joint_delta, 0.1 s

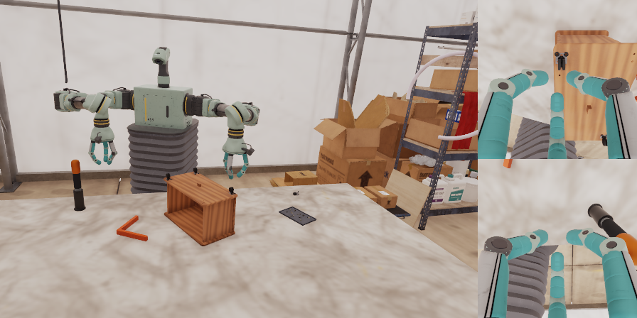R joints 95 20 -87 87 -125 116 -51, 530 -71 238, -1 0 -100, -17 -98 0, 27, tips 0 -22 146, 18 11 146, -19 11 146. L joints 94 54 -81 63 -138 126 -47, 558 484 254, 0 0 -100, 98 -19 0, 26, tips 0 21 146, 18 -11 146, -18 -11 146. Torso joints 357. Base. Camera 1727 654 705, -94 -12 -31, -15 99 6

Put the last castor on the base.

R501497500502499502504500t500501500i500500500m500500500 L499504502501502498498501t500500500i500500500m500500500 B496514532
